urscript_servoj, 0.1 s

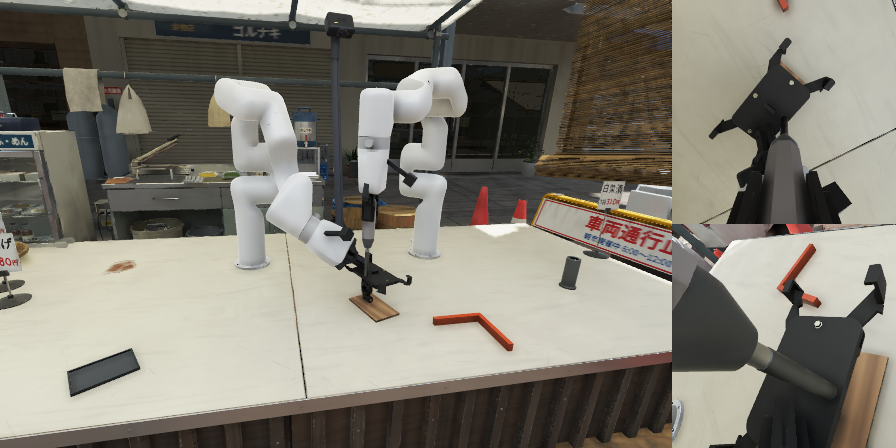R joints 0 -3 31 151 114 41 -101, 389 -22 129, 22 82 -52, 60 -54 -60, 0. L joints 43 4 0 103 0 72 103, 426 -10 284, 1 -1 -100, 87 -50 1, 30. Camera 1206 -245 491, -94 18 -29, 18 98 2
servoj([-0.0025, -0.0535, 0.5469, 2.6421, 1.9855, 0.7225, -1.7596]) # right
rq_move(255) # right
servoj([0.7547, 0.0653, -0.0069, 1.8052, 0.0011, 1.2628, 1.7924]) # left
rq_move(169) # left

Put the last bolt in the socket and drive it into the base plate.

servoj([-0.0011, -0.0427, 0.5495, 2.6432, 1.9909, 0.7149, -1.7678]) # right
servoj([0.7544, 0.0707, -0.0060, 1.7942, -0.0001, 1.2751, 1.7930]) # left
rq_move(255) # left
